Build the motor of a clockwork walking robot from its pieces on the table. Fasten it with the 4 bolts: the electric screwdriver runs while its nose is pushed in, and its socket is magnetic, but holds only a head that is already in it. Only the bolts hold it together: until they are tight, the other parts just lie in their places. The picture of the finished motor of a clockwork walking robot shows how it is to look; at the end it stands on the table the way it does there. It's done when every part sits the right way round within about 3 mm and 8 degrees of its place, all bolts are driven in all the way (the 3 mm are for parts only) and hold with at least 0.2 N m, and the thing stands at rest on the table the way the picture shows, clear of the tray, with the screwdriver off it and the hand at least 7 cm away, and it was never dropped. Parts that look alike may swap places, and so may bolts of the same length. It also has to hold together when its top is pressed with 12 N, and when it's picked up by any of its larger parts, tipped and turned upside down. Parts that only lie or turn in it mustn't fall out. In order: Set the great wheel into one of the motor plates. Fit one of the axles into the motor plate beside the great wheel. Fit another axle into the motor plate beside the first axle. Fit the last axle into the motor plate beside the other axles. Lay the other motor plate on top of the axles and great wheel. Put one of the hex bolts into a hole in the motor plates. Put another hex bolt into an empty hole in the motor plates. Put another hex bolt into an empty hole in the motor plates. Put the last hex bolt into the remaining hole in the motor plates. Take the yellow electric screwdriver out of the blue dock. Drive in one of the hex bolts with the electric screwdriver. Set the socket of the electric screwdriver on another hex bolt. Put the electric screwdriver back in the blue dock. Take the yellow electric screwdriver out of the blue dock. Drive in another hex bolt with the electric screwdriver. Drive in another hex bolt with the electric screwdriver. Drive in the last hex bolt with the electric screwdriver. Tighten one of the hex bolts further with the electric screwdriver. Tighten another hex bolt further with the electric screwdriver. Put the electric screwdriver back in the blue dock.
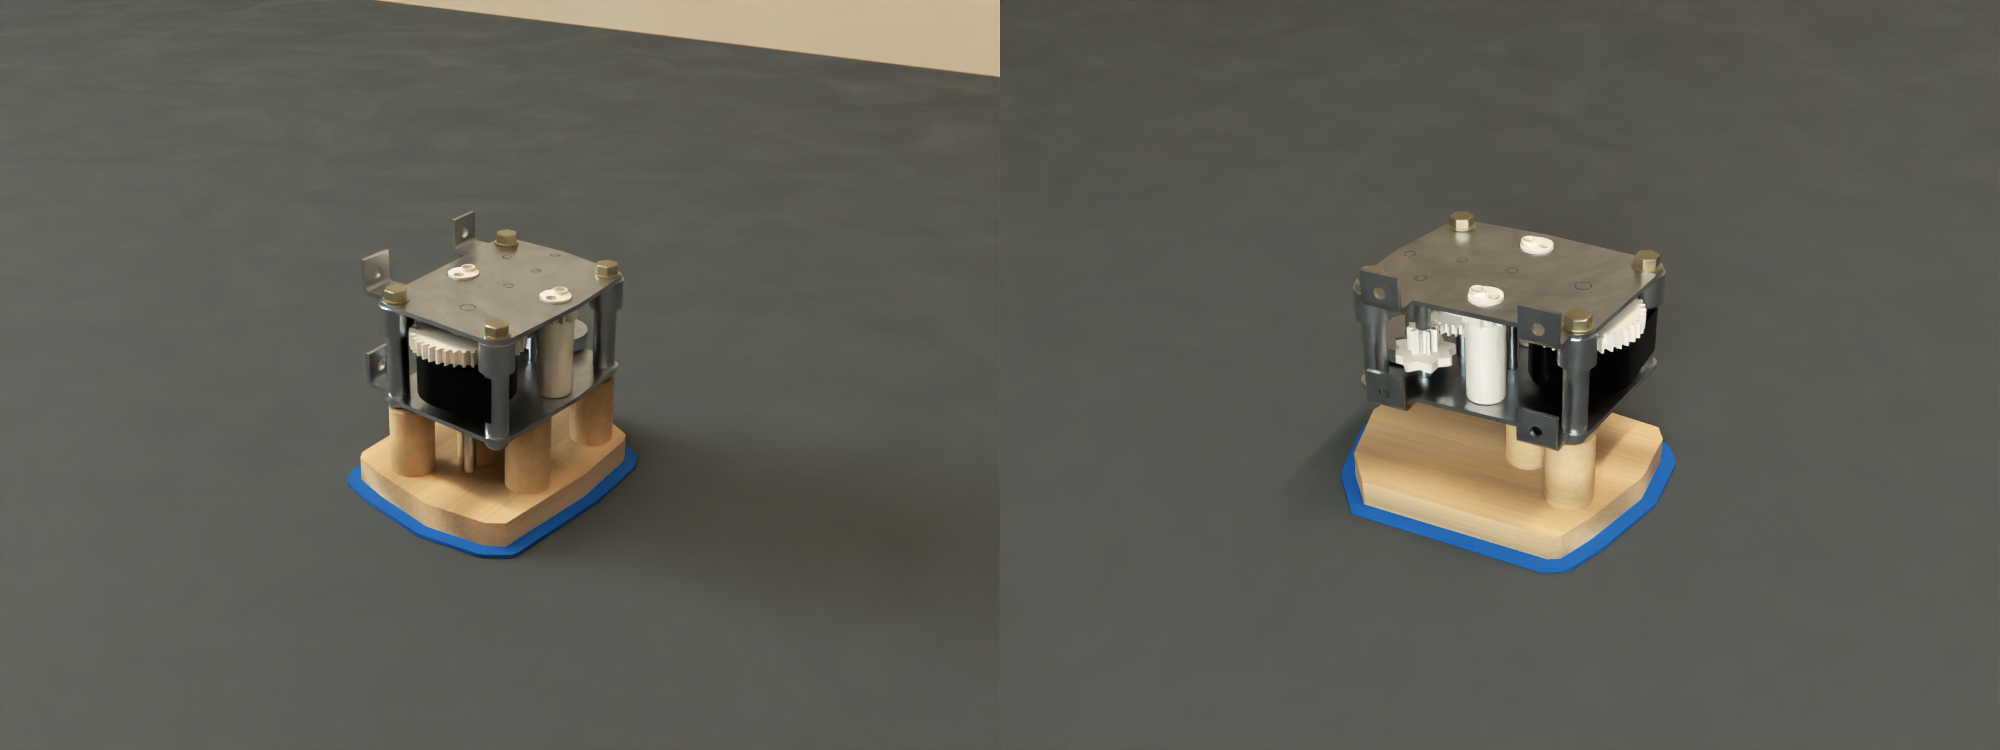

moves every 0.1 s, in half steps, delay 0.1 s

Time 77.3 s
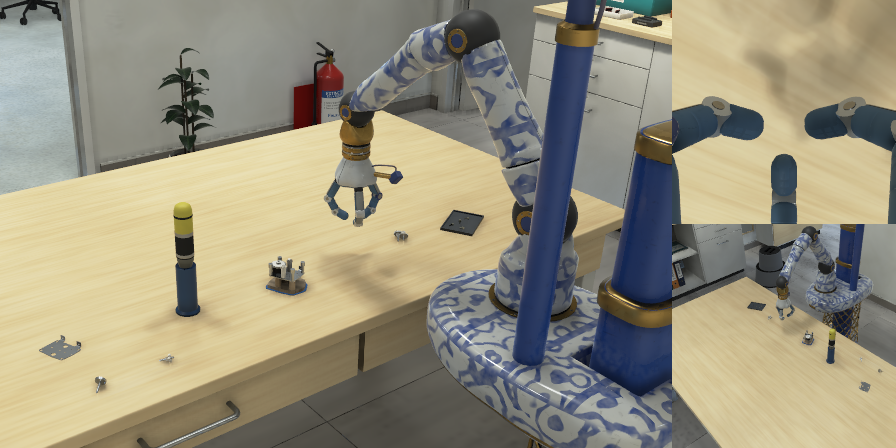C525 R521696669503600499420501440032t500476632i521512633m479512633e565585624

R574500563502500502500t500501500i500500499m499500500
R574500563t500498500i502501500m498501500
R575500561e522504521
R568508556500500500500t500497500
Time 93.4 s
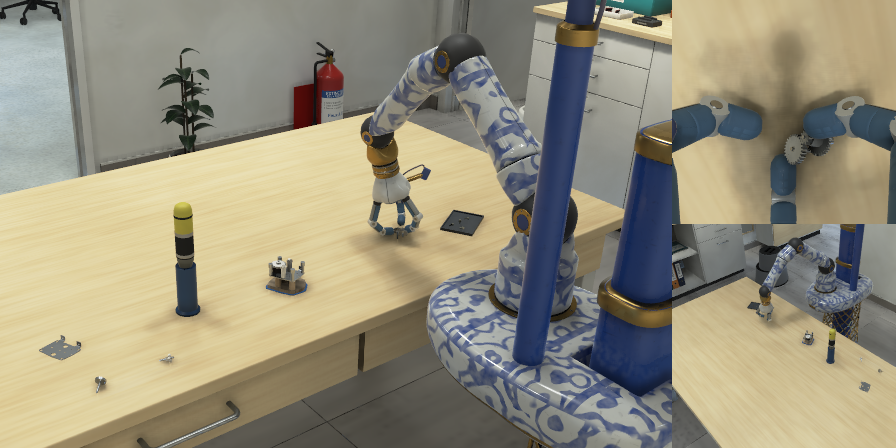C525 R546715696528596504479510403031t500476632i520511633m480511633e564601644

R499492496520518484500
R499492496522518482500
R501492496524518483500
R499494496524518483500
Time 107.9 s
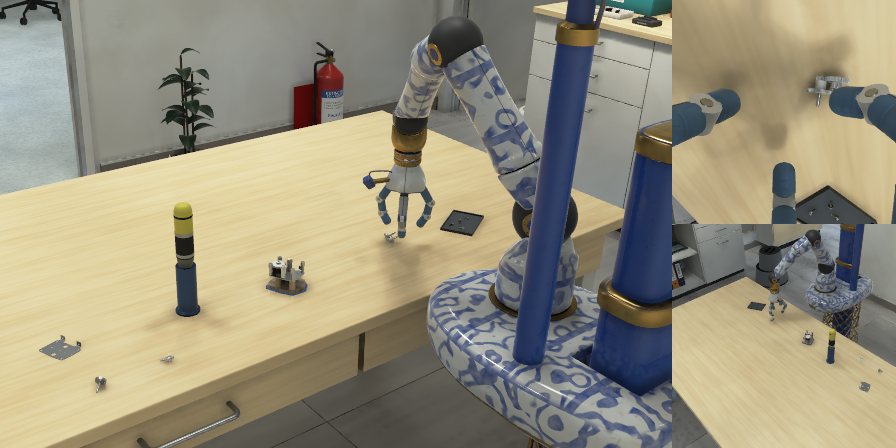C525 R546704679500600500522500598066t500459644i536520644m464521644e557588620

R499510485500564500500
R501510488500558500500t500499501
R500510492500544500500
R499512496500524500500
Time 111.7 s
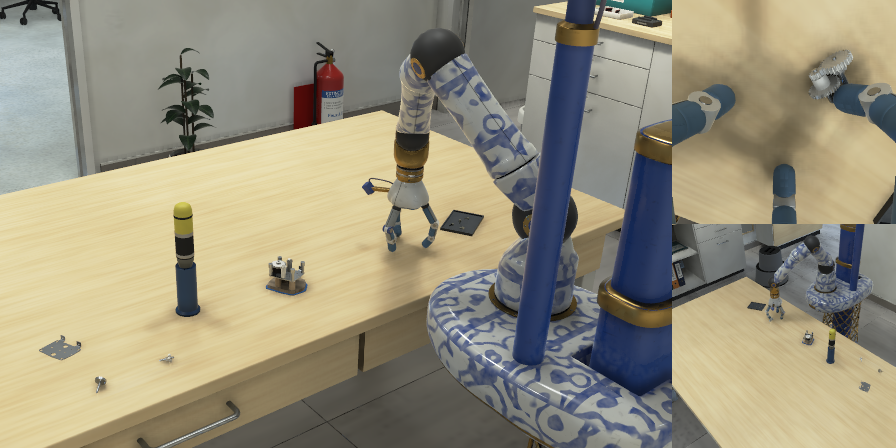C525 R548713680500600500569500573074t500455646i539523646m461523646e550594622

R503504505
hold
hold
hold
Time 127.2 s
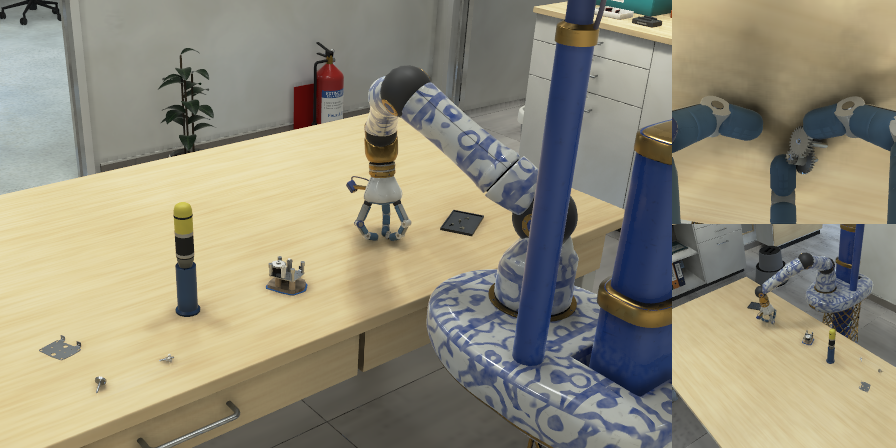C525 R537718689507598481594500534031t500476632i520511633m479511632e539613632

R502490500498498510500
R504492501495500515500
R503492503494500519500
R504492501491500523500
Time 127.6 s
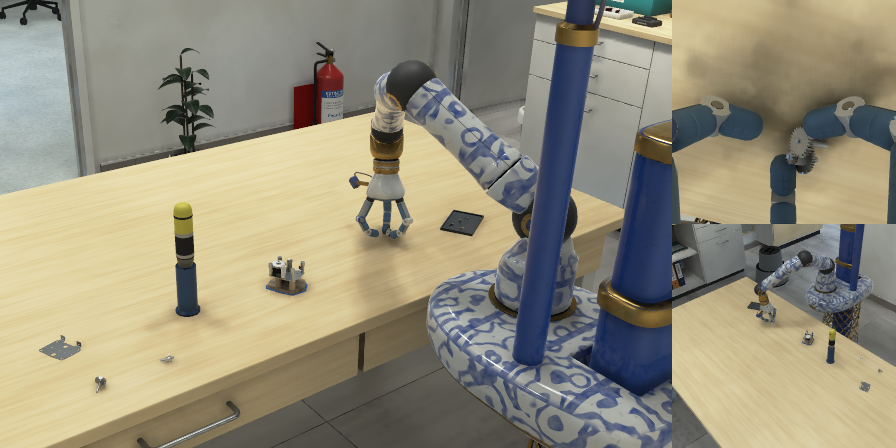C525 R537716689501598479594507534031t500476632i520511633m479511632e542611634

R506492501490500528500
R506490501489500530500
R508490502489500532500
R506492501491500533500
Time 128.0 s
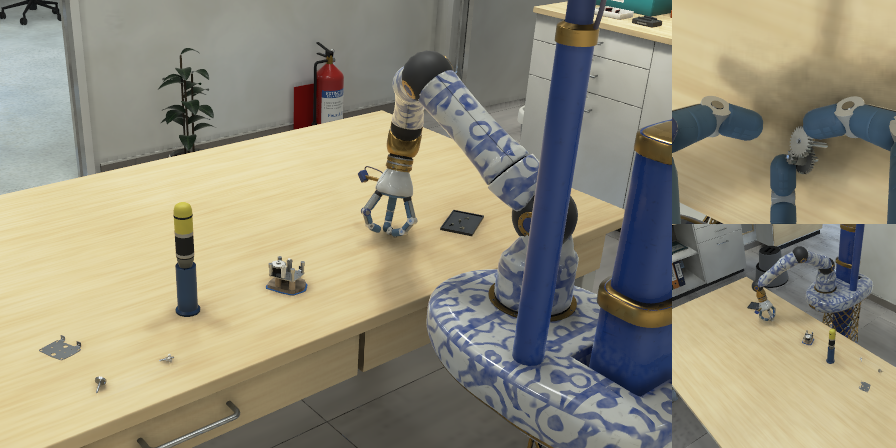C525 R537714689482594473590527534031t500476632i520511633m479511632e550608640

R505492503491500533500e539504535
R506494501490498535500
R506494501488500534500
R507494504489500532500
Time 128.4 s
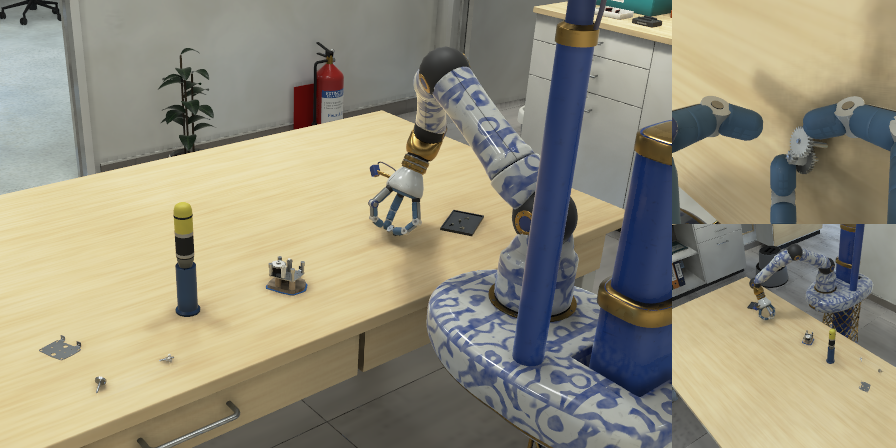C525 R538712689460585466581550532031t500476632i520511633m479511632e558608647

R505496503491500533500
R506498501491500533500
R506498501491502533500
R504498501491502533500
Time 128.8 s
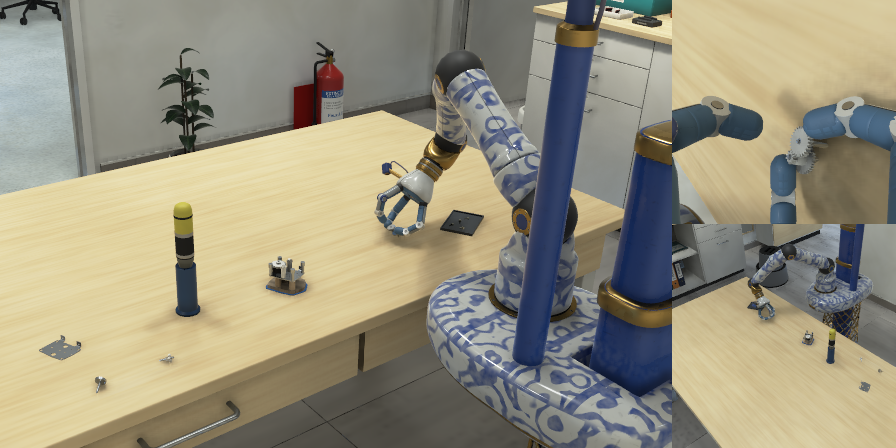C525 R539711690442571460566570527031t500476632i520511633m479511632e567612655

R504498501491500533500
R506500501491500531500
R504500501492502529500
R502500498493502523500
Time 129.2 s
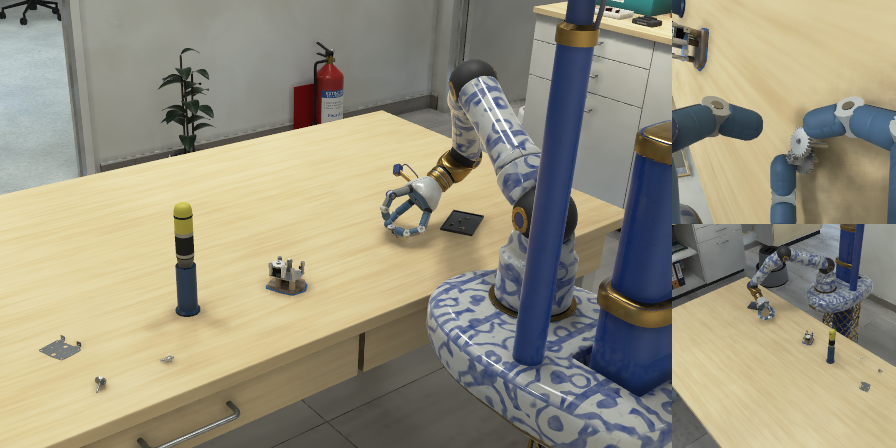C525 R539710690427552456548585522031t500476632i520511633m479511632e575618662

R502500500494502519500
R502500500497500514500
R502500500498500510500
hold
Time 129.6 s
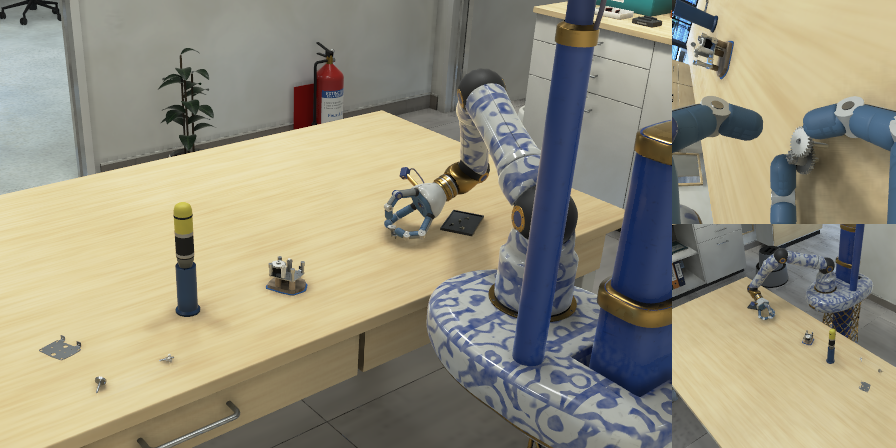C525 R539710690420539455535592518031t500476632i520511633m479511632e580623666

hold
hold
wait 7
R500500500500500502500
hold
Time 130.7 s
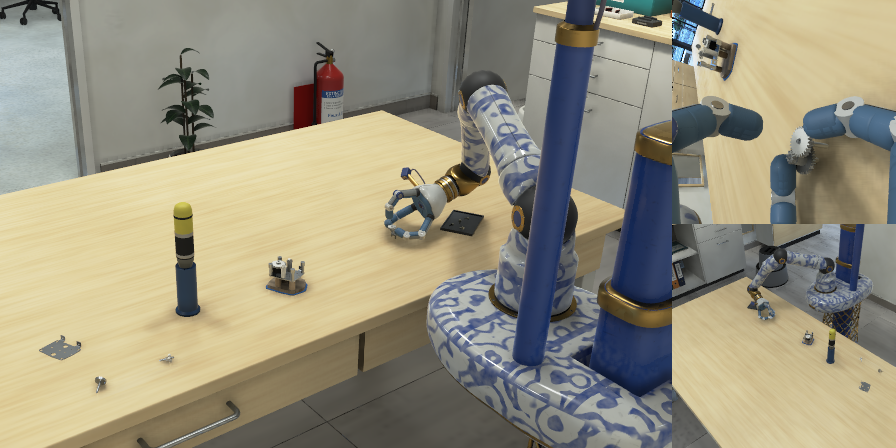C525 R539710690419537455533593517031t500476632i520511633m479511632e580624666

R500502500498500502500
R502504500498500502500
R502504500498500502500
R500502500498500502500
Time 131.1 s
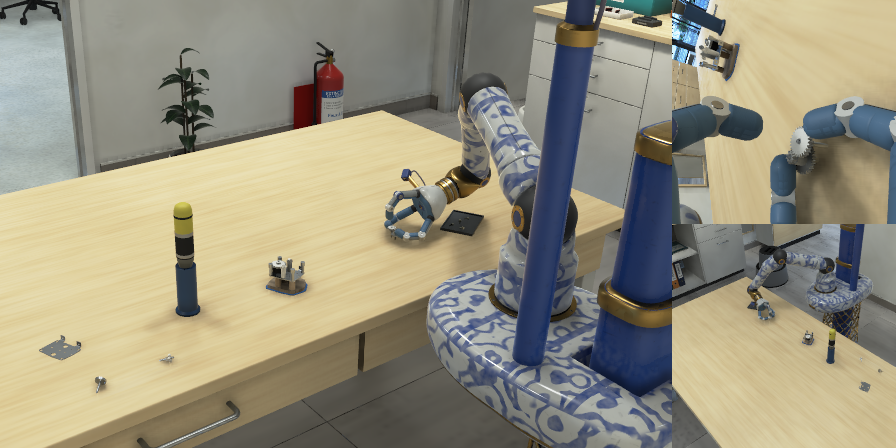C525 R540710690418536455532593516031t500476632i520511633m479511632e581625667

R500502500498500502500
hold
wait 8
Ri499500499
Rt500499501i500501500m500501500
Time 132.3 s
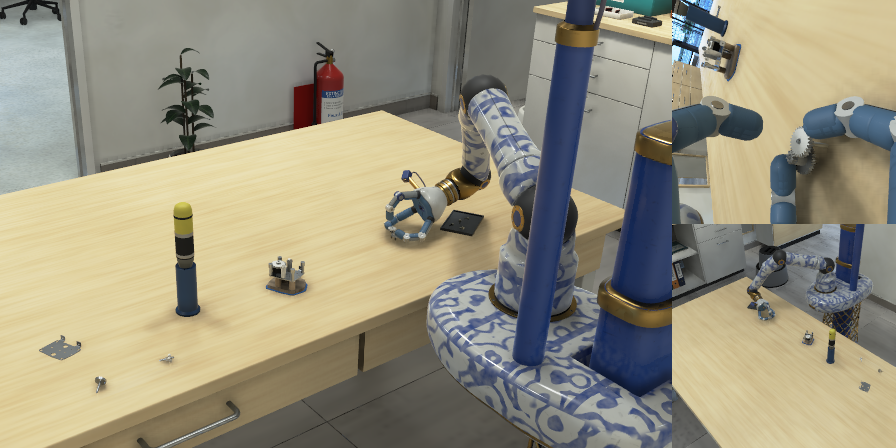C525 R540711690418534454531594515031t500476632i520511633m479511632e581626668

Ri501502500m499501500
Rt500498501i502502500
Rt500498500i503502500m498502500
Ri502501500m499501500
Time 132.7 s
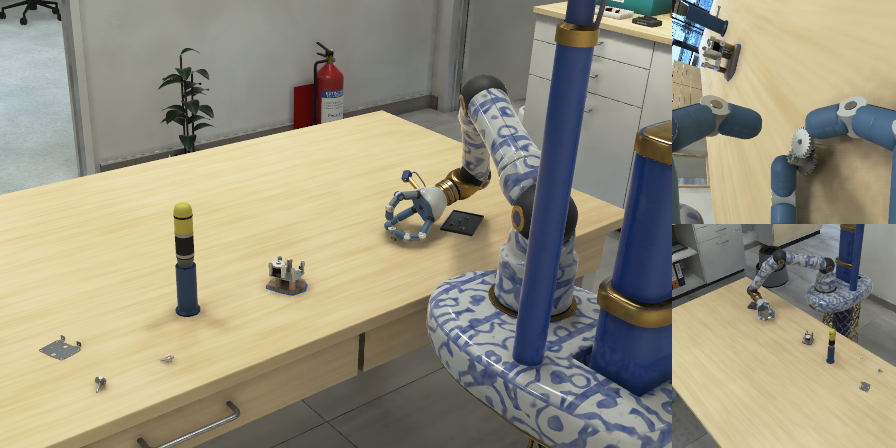C525 R540711690418534454531594515033t500475633i521512633m478512633e581626668

hold
hold
hold
Rt500499500i501501500m499501500
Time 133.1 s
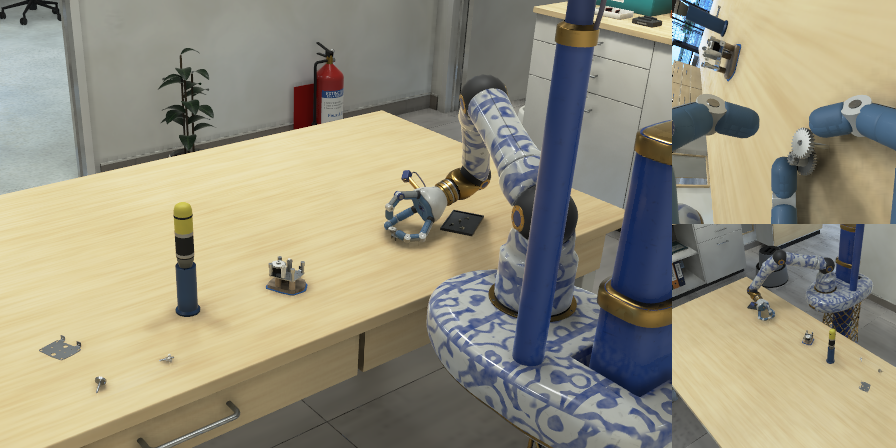C525 R540711690418534454531594515036t500474632i523513633m478513633e581626668

Rt500498500i502501500m498501500
R500498500
R500496500e492500498
R500494500t500499500
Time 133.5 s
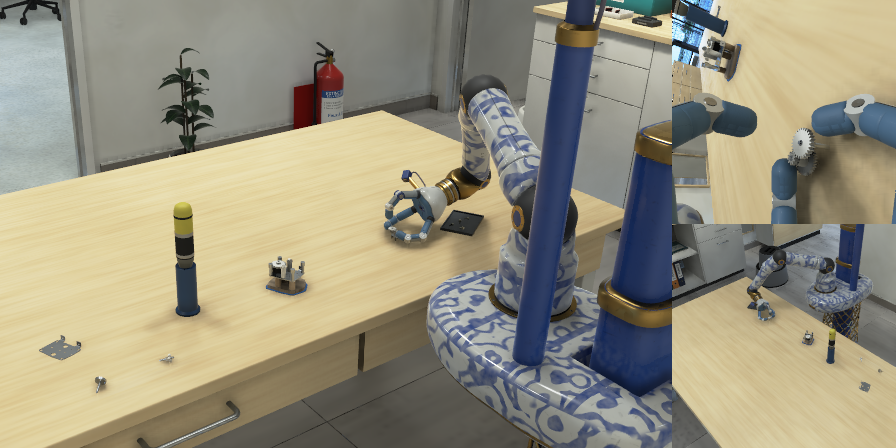C525 R540711690418534454531594515040t500472632i525514633m476514633e581626667

R500488500
R500482500
R500478498
R500474500
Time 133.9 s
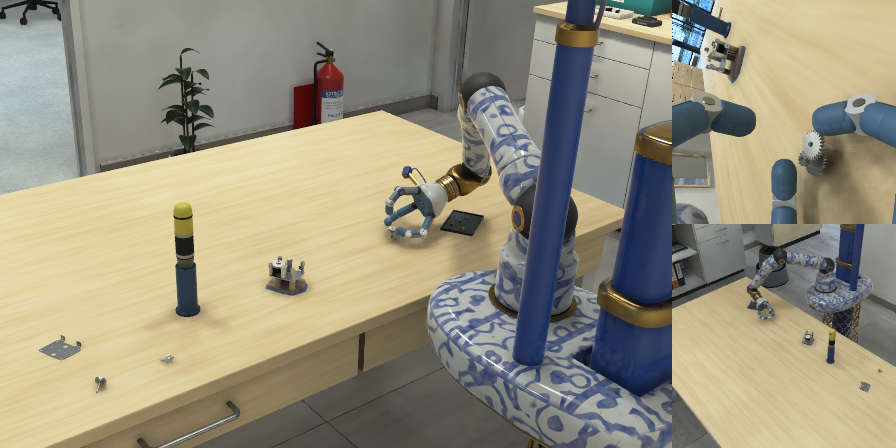C525 R540708690418535454531594515041t500472632i525514633m476514633e580625667

R500480500
hold
hold
hold
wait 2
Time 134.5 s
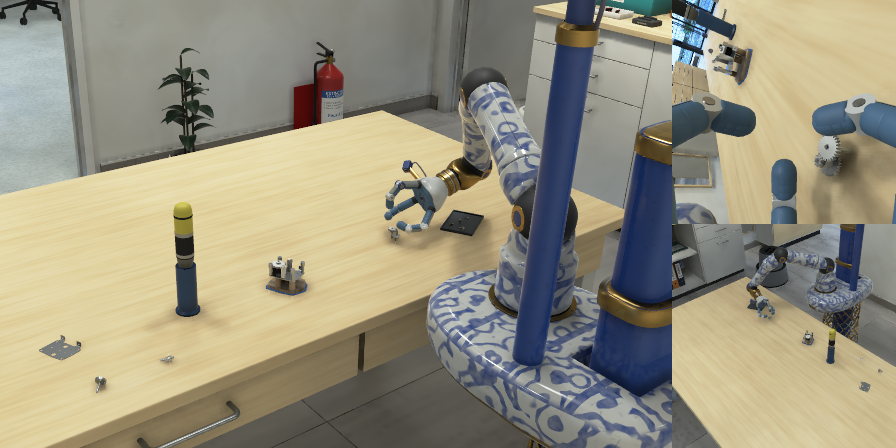C525 R540705690418534454531594515041t500472632i525514633m476514633e580622666

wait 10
R500498500502498500500
R500498500508496502500
R500496500518494502500
R500494498532490503500
R500492498544486504500t500501500i499499499m501499499
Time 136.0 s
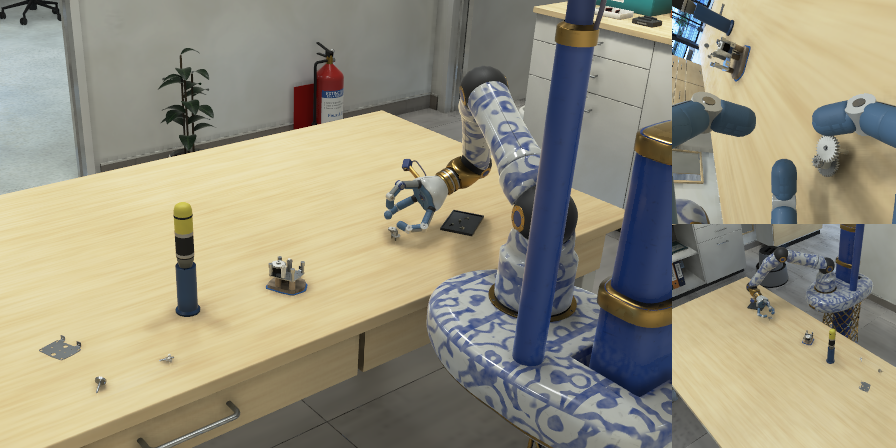C525 R540704690419537454530593522041t500472632i525514633m476514633e580621665

R500494500553480503500t500504499i495497498m505497498
R500496500557474502500t500507498i491495496m509495496
R500496500559472501500t500509496i489494494m511494494
R502496498559470501500t500509496i489494494m511494494
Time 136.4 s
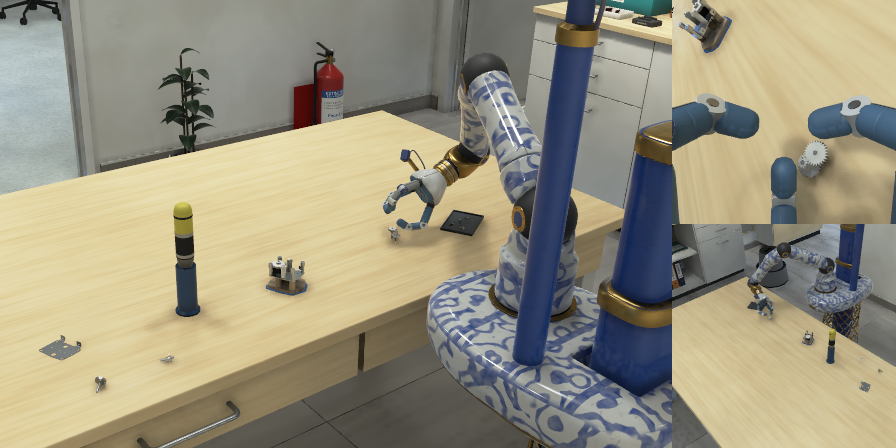C525 R540704690424551459521578558032t500475632i521512631m480512631e579613660

R502498498558468498500t500507497i491495496m508495496e483460467
R500498500556466498500t500495504i507504506m493504506
R500498500554462498500i509505507
R502500498552460495500t500496504i507504506m493504506
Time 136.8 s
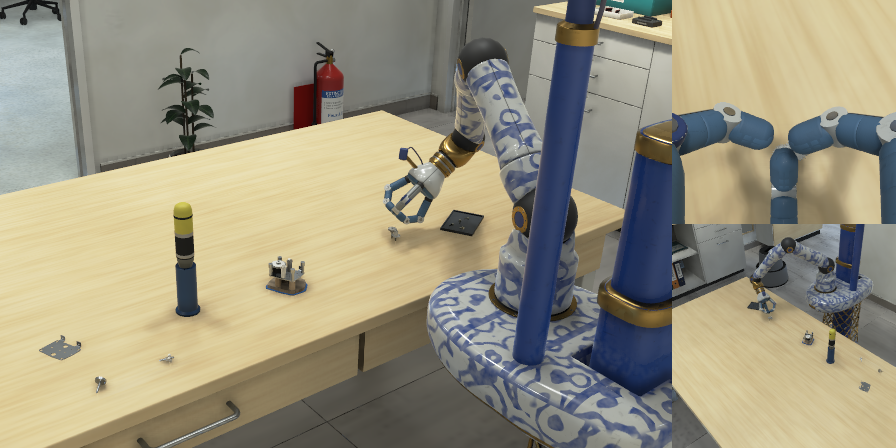C525 R540703690432566468503546589013t500483629i511507627m489507627e576604653

R500500498551460493500
R498498498549458492500
R500498500547456492500
R500500500545454490500t500502499i499499499
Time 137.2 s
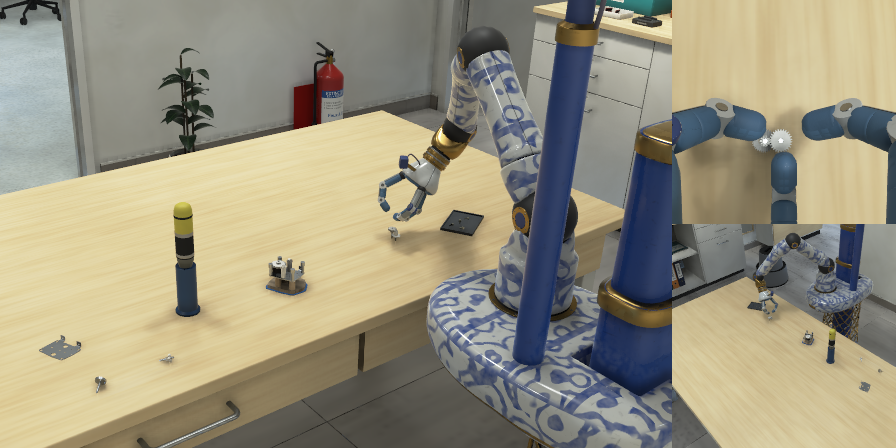C525 R540704690444579477475510596027t500479633i519511633m481511633e574597646

R500500500544452487500t500504498i495497497m504498497
R500500498542452487500t500507497i491495495m508495495
R500500498540452486500t500509495i489494492m512493492
R500500498538450484500t500509496i489494493m511493493
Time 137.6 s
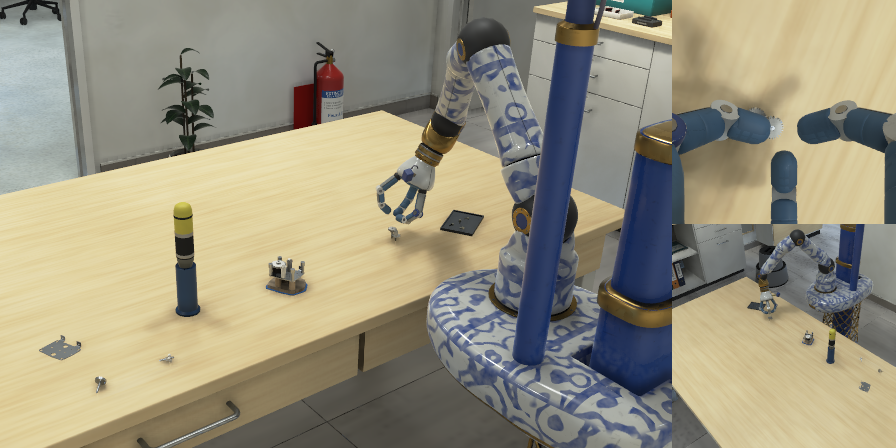C525 R541704690457589487443483580018t500483631i515508631m485509631e573592640

R500502498537448482500t500509496i489494493m511493493
R500502500535448481500t500506498i493496497m507496497
R500504500531448478500t500493505i508505507m493505507
R500504500530448476500t500495505i506504507m494504506e476494470
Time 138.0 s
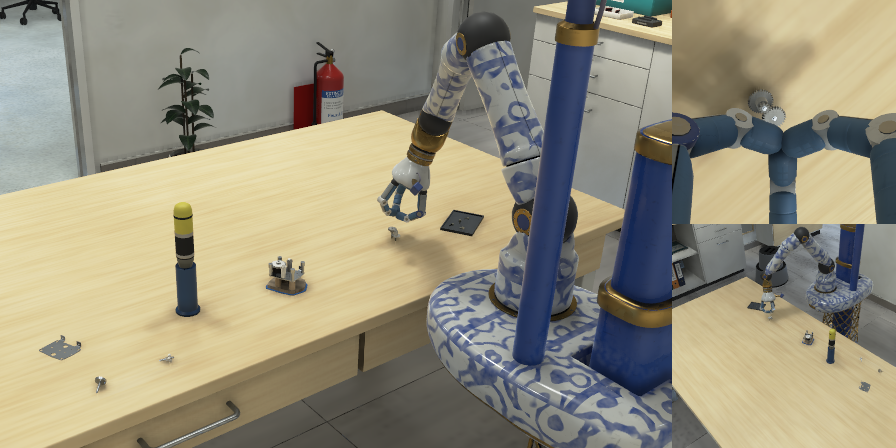C525 R541705690471596499415474546000t500491628i506503626m493503626e571588634

R498504498528448475500t500495504
R500506498524454477500
R500512498516462481500
R500518498511474486500
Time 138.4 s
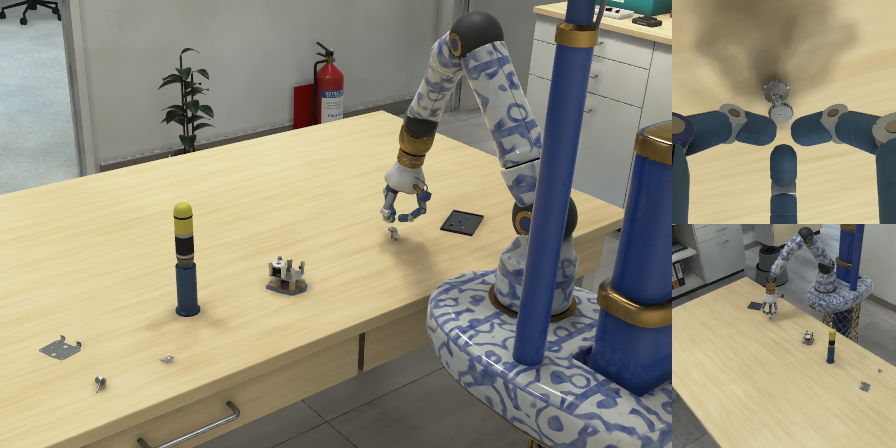C525 R542706690485598511401485506012t500486632i512507633m487507632e567587628

R500522500
R500520500
R502510500500500500500
R500502498
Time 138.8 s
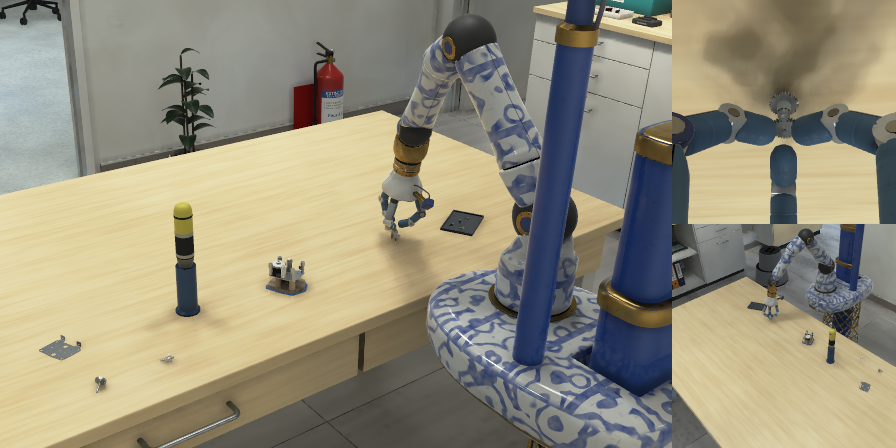C525 R542710690490598514401491494013t500485633i512507633m487507632e564589629

hold
hold
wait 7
R500502500
R500504500
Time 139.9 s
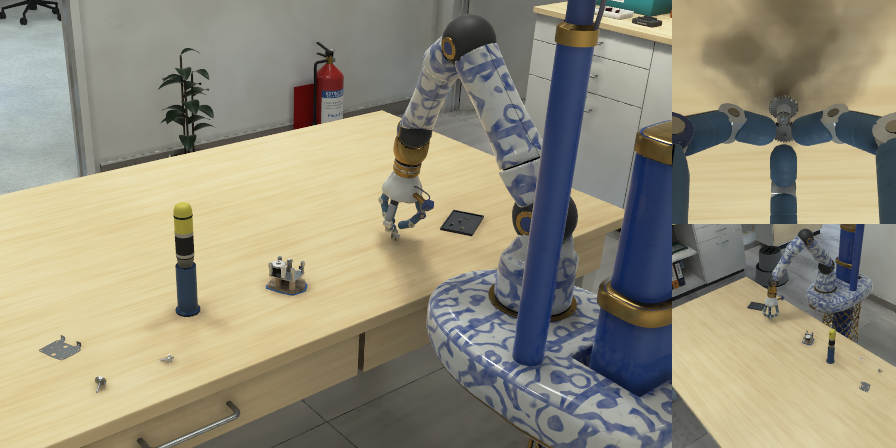C525 R542711690490598514401491494013t500485633i512507633m487507632e565589629

R500504502
R500504502
R500506500
R500506500500500498500
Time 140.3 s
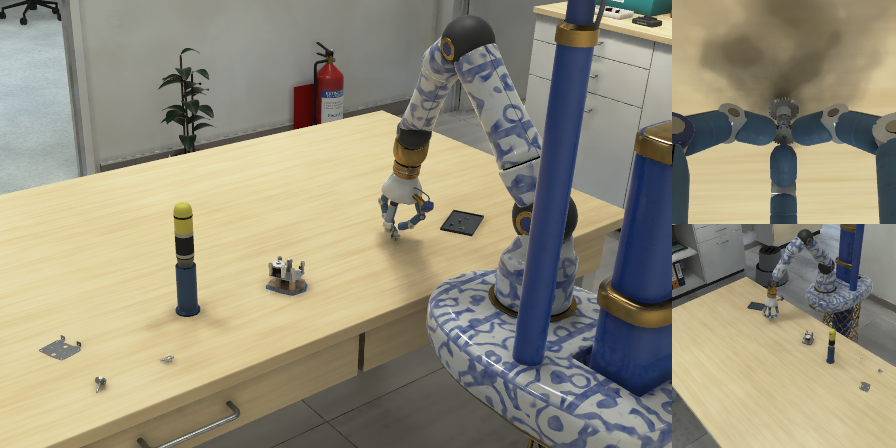C525 R542712690490598514401491494013t500485633i512507633m487507632e564589630

R500504500
hold
Rt500501500i499499500
Rt500505500i496497500m504498500
hold
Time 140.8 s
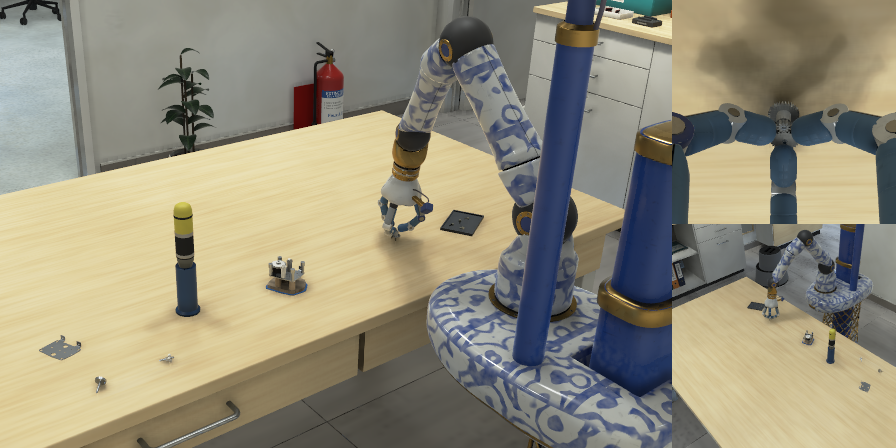C525 R542713690491599514401492494013t500486633i512507633m487507632e563590630

Rt500505500i495497500m504498500
Rt500501499i498499498m501499499
Rt500502498i496497496m504498497
hold
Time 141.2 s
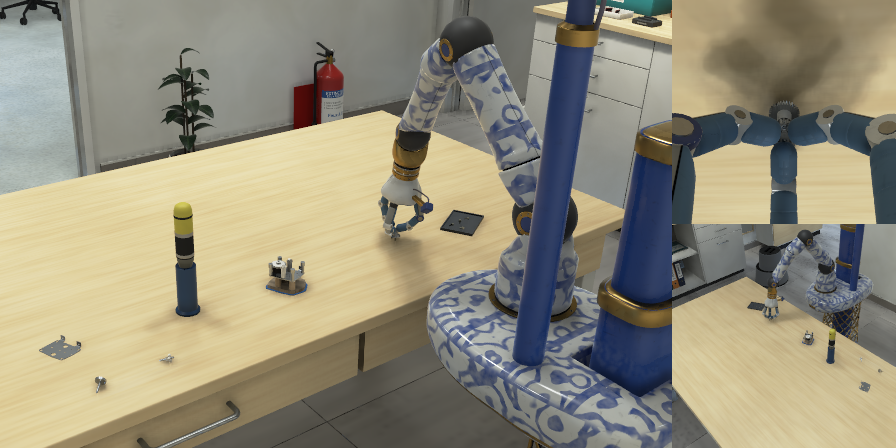C525 R542712690491599514401492494008t500489634i510506634m489506633e563590630

hold
hold
Ri496498497
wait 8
R500498500
R500496500
R500494500
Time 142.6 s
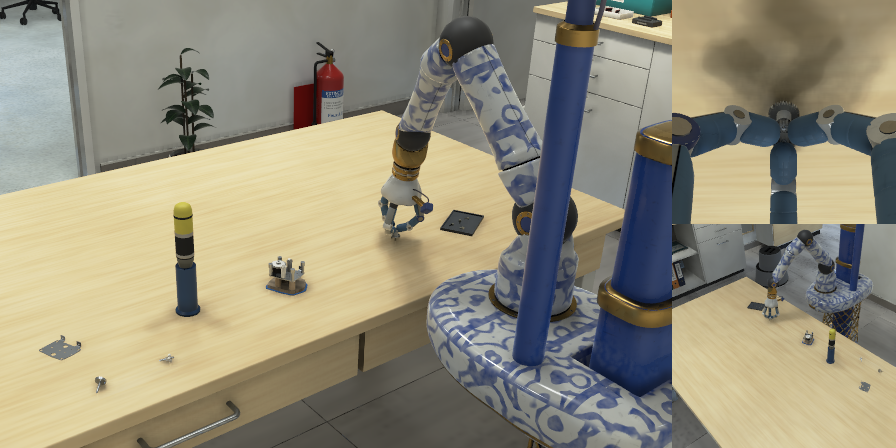C525 R542713690491599514401492494008t500488633i510506633m489506633e563590630

R500492500
hold
hold
hold
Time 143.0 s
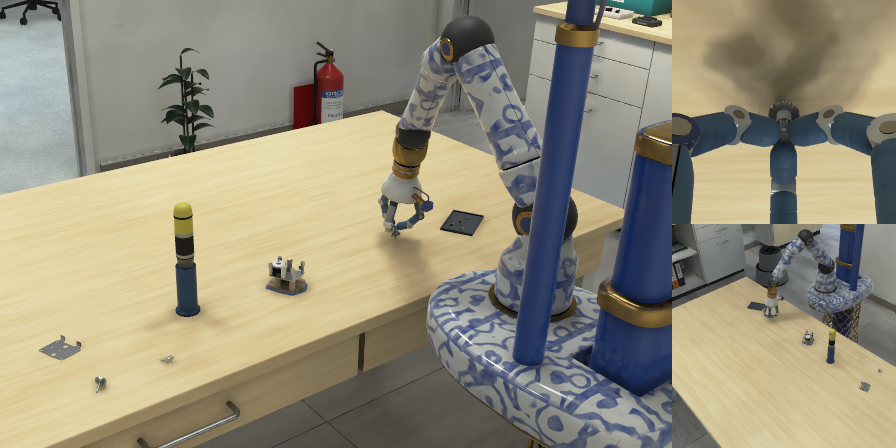C525 R542711690491599514401492494008t500488633i510506633m489506633e564589629

R500498500
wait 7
R500496500
R500492500
R500480500t500503498
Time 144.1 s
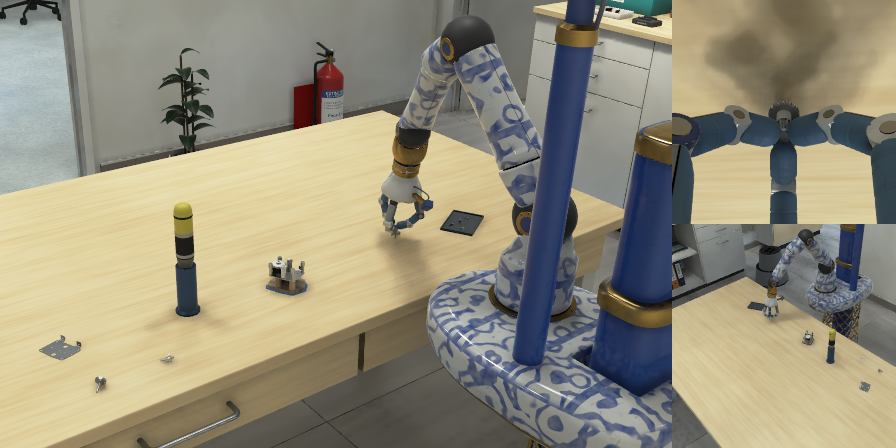C525 R542711690491599514401492494008t500488633i510506633m489506633e564589629

R500466500
R500450500
R495436495
R482438480498494500500
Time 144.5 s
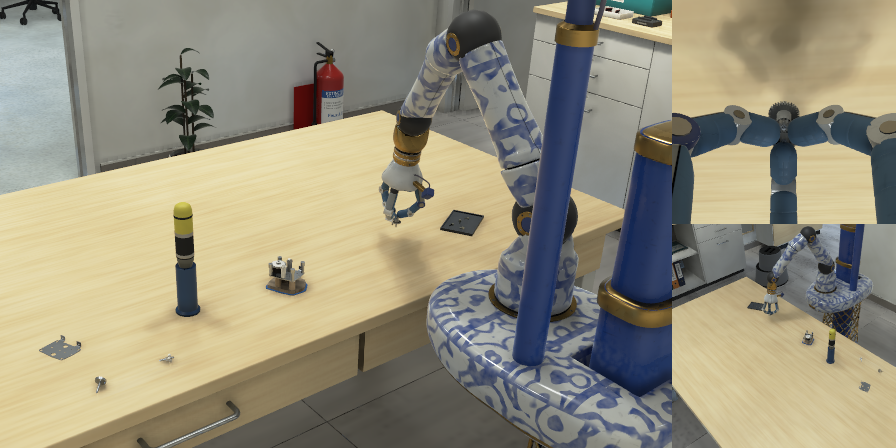C525 R542702690491598515401491493008t500488633i510506633m489506633e566586625

R457460456498486500500e499480457
R436482437500482500500
R428494429500480498500
R426498426498480498500
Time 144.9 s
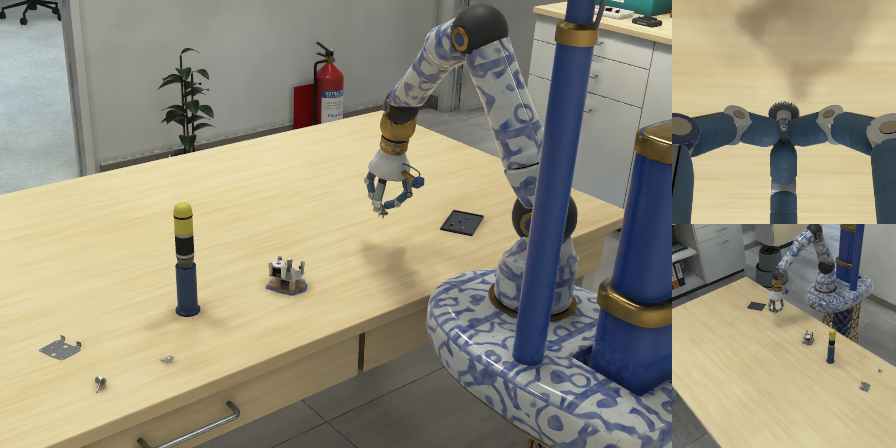C525 R531695680489598514402492483008t500488633i510506633m489506633e567582616

R429500425498480500500
R429500425500480500500
R429500425500478500500
R428500427500478500500
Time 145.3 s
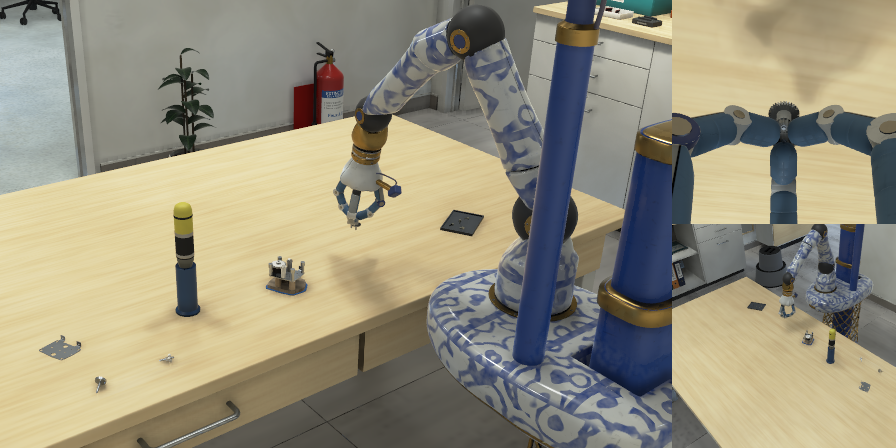C525 R516694663489599512405493469008t500488633i510506633m489506633e564581609

R428500427500480502500
R428502427500480502500
R428502427500478500500e473510472
R432500430500480500500
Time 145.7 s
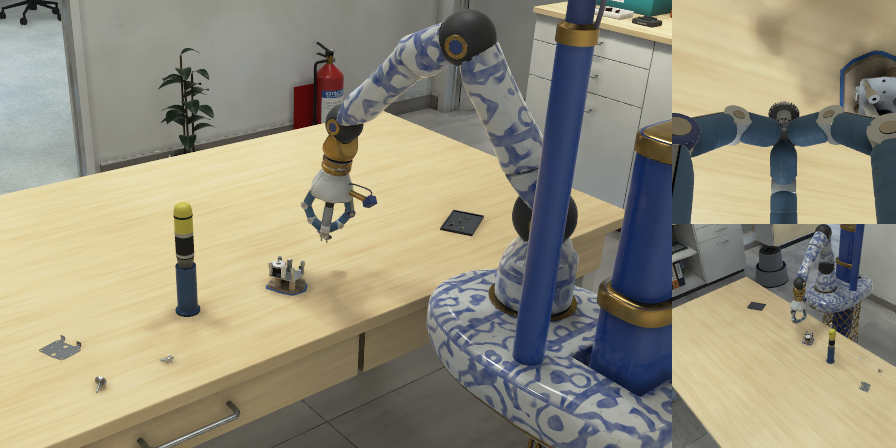C525 R500695648487599510411493454008t500488633i510506633m489506633e560582604

R438500437500482502500
R448500448500484502500
R460504458500488502500
R473508472500492502500
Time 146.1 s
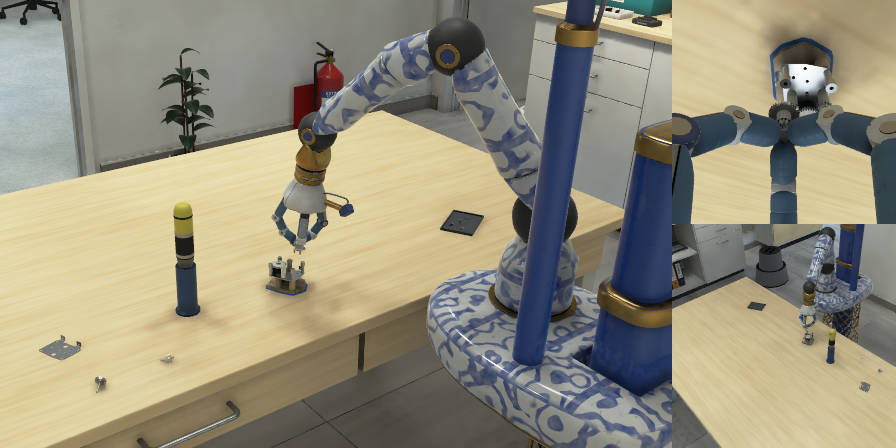C525 R487695635485599509418493443008t500488633i510506633m489506633e554584599

R487510487
R497510497
hold
hold
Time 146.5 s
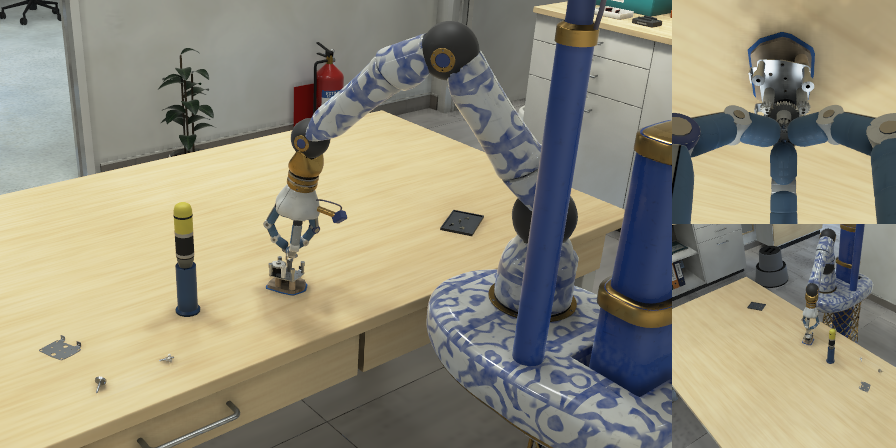C525 R485697632485598508420492441008t500488633i510506633m489506633e552585599

hold
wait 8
Ri497497498
hold
hold
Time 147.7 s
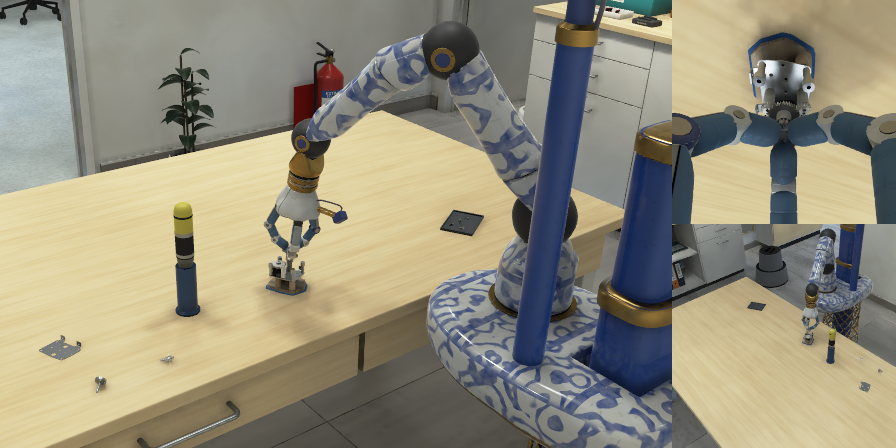C525 R485697632484598508420492441008t500488633i510506633m489506633e552585599

hold
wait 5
R500504500
R500512498
R500518498498498498500
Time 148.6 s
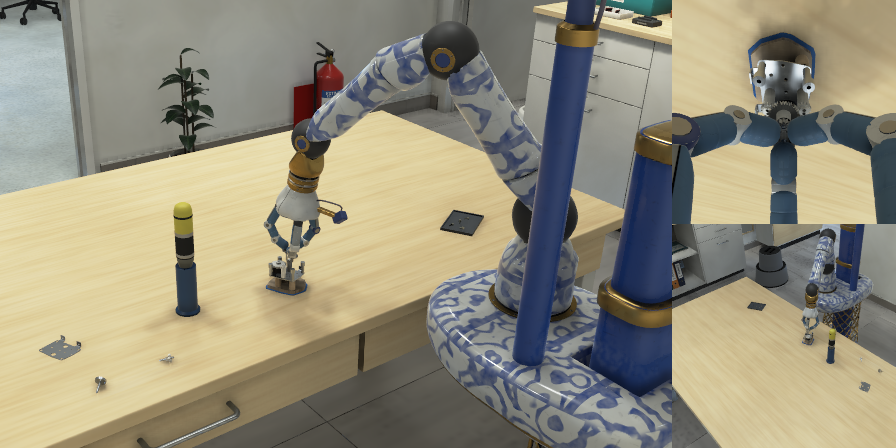C525 R485698632484598508420492441008t500488633i510506633m489506633e552586599

R500520500
R498520500
R500518500
R500512500
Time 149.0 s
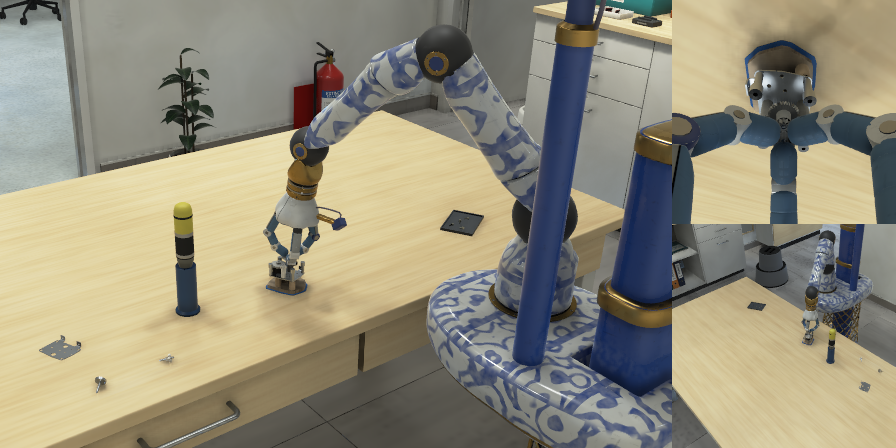C525 R485702632486599507420493440008t500488633i510506633m489506633e549587600

hold
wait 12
Ri496498497
hold
hold
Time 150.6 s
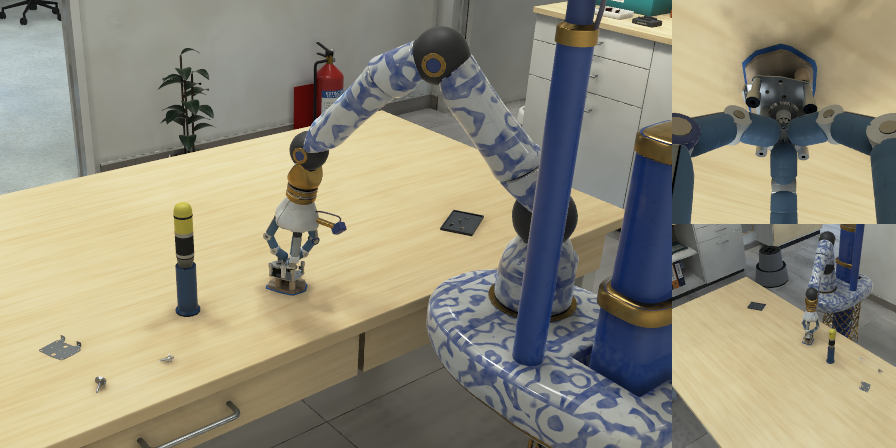C525 R485703632485599507420493440008t500488633i510506633m489506633e549588600

hold
R500500500
hold
R500502500498502500500
R500504500496502499500
R500504500
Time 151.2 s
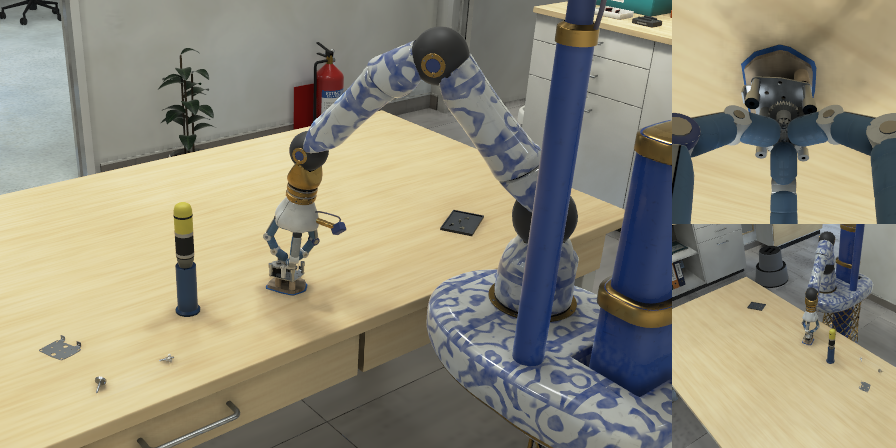C525 R485704632486599506419492441008t500488633i510506633m489506633e548588600

R500504500
R500504500
hold
Rm503498498
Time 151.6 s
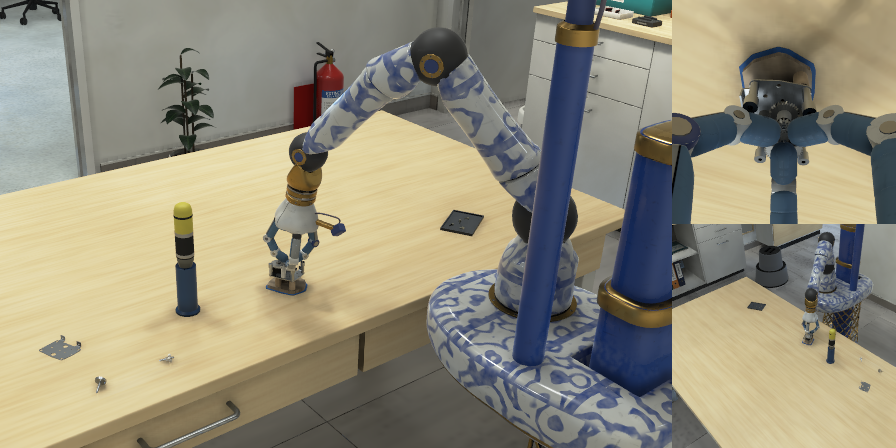C525 R485705632486599506419492441007t500488633i510506633m490506632e548589601

hold
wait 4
Ri497497498
hold
hold
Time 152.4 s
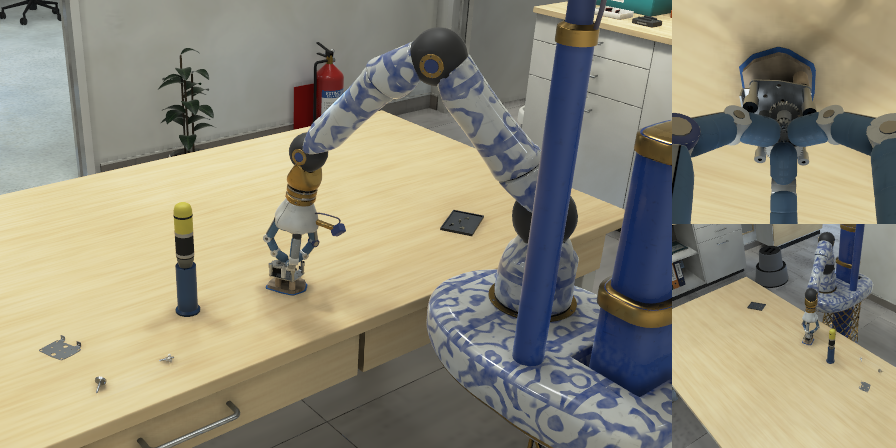C525 R485705632486599506419492441007t500488633i510506633m490506632e548589601

Rm502498498
hold
hold
hold
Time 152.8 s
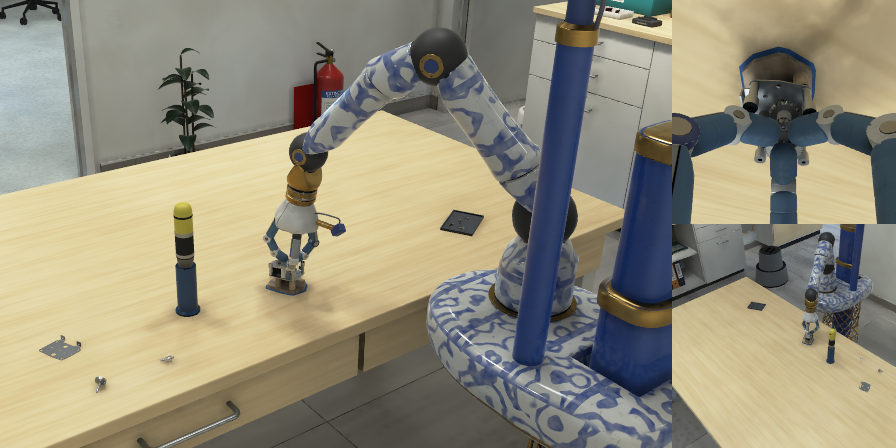C525 R485705632486599506419492441007t500488633i510506633m490506632e548589601

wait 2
R500500502501500496500m502499499
R500500502501500494500
R500500500501500494500i497497497
hold
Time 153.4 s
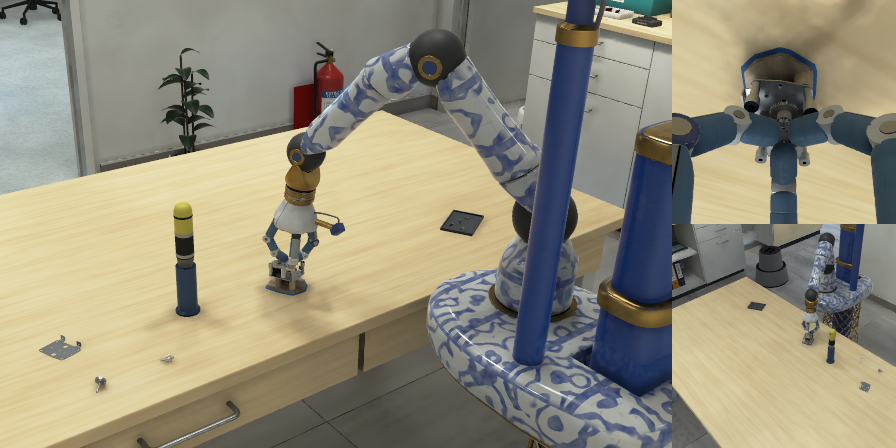C525 R485705632488599506419494441007t500488633i510506633m490506632e547589601

hold
hold
hold
hold
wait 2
